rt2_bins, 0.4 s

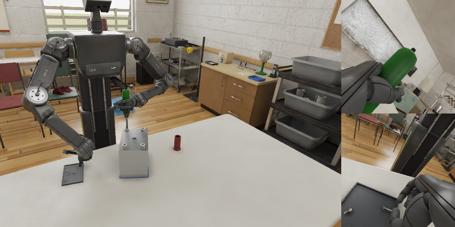R 335 -222 23, -10 -21 -97, -90 43 0, 4, tips 15 27 90, 15 51 92, 5 37 62, -8 34 56, -18 32 50. L 363 -19 342, 7 -99 10, -97 -9 -23, 0, tips 14 -45 102, 17 -65 105, 4 -38 104, -10 -50 102, -23 -51 91. Base. Camera 1340 -369 791, -74 51 -44, 54 84 5

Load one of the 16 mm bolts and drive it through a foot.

0 128 128 128 128 128 128 242 128 128 128 128 128 128 128 128 128 128 128 128 128 128 128 128 127 127 128 128 128 255 128 128 128 128 128 128 128 128 128 128 128 128 128 128 128 128 128 128
